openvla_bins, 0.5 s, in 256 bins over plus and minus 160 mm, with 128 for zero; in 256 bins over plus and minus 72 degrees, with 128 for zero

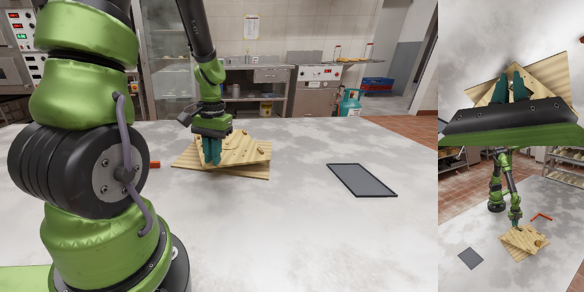R -17 33 549, 1 91 42, -88 -19 43, 14. Camera 314, -1 -90 -43

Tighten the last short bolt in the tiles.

130 128 128 128 96 113 39
